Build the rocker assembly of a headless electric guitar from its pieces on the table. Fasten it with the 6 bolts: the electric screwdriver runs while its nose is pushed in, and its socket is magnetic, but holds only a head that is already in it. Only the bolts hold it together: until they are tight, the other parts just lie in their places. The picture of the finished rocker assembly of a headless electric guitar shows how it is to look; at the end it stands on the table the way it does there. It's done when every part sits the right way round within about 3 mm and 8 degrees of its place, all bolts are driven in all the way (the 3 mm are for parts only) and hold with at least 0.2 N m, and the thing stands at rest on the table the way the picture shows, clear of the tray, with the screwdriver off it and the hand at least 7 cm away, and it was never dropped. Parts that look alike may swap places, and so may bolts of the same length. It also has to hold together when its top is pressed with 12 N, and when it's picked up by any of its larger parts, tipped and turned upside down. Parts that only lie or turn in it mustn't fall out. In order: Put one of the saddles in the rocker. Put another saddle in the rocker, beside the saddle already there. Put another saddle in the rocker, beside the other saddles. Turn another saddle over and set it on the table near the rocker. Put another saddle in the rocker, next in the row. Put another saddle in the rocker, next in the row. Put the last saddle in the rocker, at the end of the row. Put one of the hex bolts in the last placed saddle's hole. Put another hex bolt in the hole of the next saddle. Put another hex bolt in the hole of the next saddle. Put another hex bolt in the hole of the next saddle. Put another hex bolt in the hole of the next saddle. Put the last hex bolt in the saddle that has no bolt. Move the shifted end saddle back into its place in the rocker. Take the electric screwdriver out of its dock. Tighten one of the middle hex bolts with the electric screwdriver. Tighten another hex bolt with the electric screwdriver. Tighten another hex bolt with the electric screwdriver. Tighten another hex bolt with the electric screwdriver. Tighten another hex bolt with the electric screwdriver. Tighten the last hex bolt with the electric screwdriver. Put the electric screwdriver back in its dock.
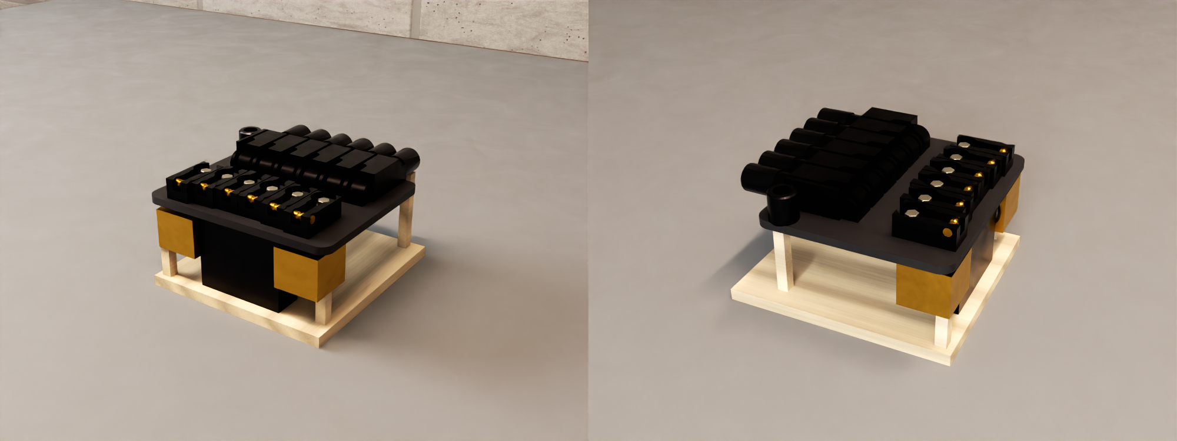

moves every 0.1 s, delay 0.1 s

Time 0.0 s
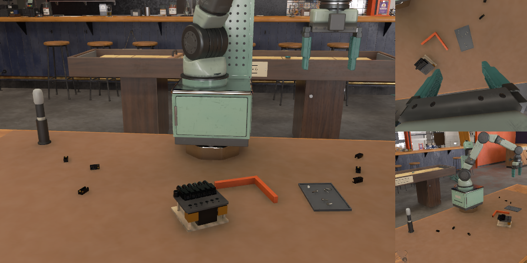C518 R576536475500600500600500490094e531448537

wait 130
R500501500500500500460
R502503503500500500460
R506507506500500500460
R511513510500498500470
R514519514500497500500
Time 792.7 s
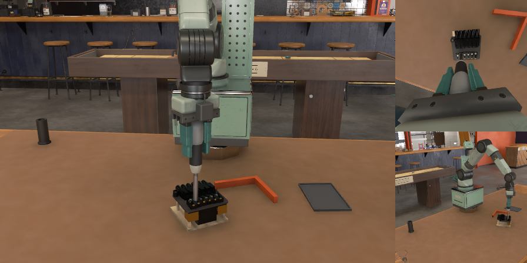C518 R498580451499600500585500553035e495463508

hold
hold
hold
hold
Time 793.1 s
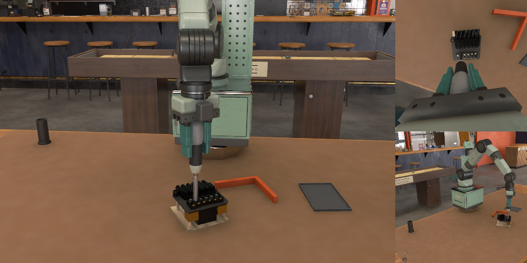C518 R498580451499600500585500553035e495463508

R501505500
hold
R500504500
hold
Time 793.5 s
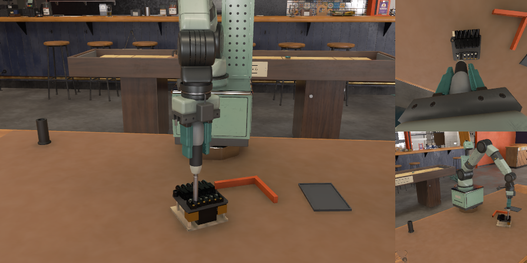C518 R499580451499600500584501553035e495464508

R500504501
hold
hold
hold
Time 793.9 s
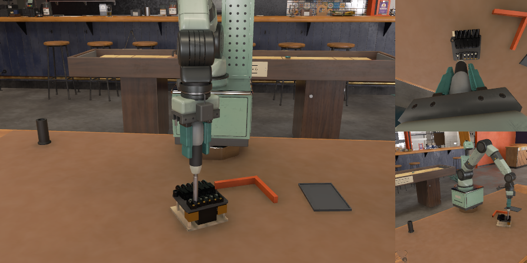C518 R498580451499600500585500553035e495464508

R500505500
hold
hold
hold
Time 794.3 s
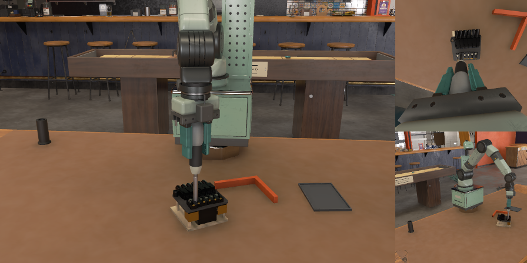C518 R498580451499600500585500553035e495464508

hold
hold
hold
hold
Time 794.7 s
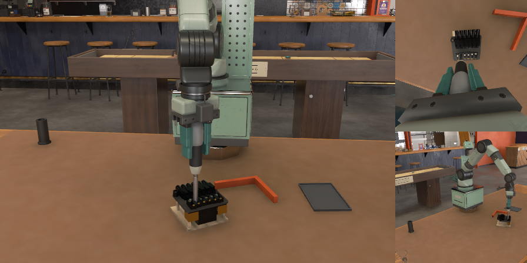C518 R498580451499600500584500554035e494464508

hold
hold
hold
hold
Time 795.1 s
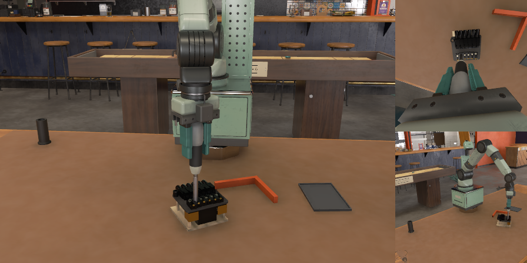C518 R498580451500600500584500553035e494464508

hold
hold
hold
hold
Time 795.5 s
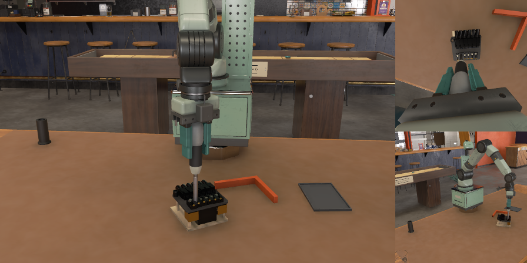C518 R498580451500600500585500553035e494464508

hold
hold
hold
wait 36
R501501501
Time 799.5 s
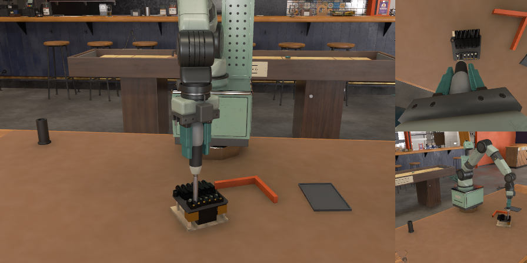C518 R498580451500600500585500553035e495464508

R501498501
R501493501
R500488500
R496486499
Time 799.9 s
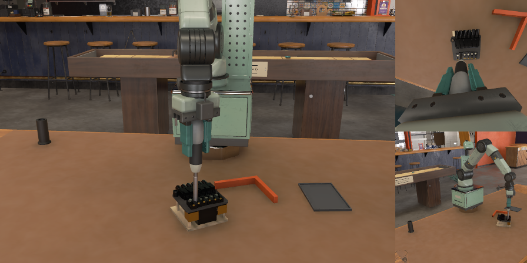C518 R499578451499600500585501553035e495462510

R491490496
R491498496
R494502498
R497503499
